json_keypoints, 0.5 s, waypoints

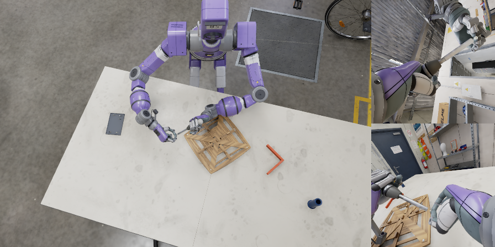R 558 -199 114, -14 81 -57, 99 17 0, 0, tips 18 41 106, 19 53 108, 6 44 65, -10 42 57. L 601 -89 230, 99 -3 13, 11 74 -67, 0, tips 35 -64 102, 20 -38 67, 6 -37 66, -9 -35 60. Base. Camera 1170 -88 1689, -40 -4 -92, -1 100 -3
{"right": {"points": [574.7, -296.3, 182.7, 548.1, -201.1, 114.0, 567.8, -197.7, 114.0], "thumb": [17.8, 41.1, 105.9], "index": [18.9, 53.2, 108.1], "middle": [6.4, 43.9, 64.6], "ring": [-10.0, 42.0, 57.5]}, "left": {"points": [481.9, -85.9, 214.3, 601.9, -81.7, 223.3, 599.8, -96.4, 236.7], "thumb": [35.0, -64.2, 102.2], "index": [20.2, -38.3, 66.6], "middle": [5.9, -37.4, 66.2], "ring": [-9.3, -35.0, 60.0]}, "base": [0.0, 0.0, 0.000]}

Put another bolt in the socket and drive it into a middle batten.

{"right": {"points": [573.4, -292.4, 189.2, 546.8, -197.2, 120.4, 566.5, -193.8, 120.5], "thumb": [18.6, 44.3, 104.2], "index": [19.8, 49.4, 105.8], "middle": [6.4, 44.0, 64.8], "ring": [-10.0, 42.0, 57.6]}, "left": {"points": [481.8, -85.9, 215.3, 601.9, -81.6, 223.7, 599.8, -96.3, 237.1], "thumb": [34.0, -64.3, 102.3], "index": [21.2, -47.0, 57.7], "middle": [5.0, -45.4, 61.2], "ring": [-9.7, -42.9, 54.0]}, "base": [0.1, 0.1, 0.000]}
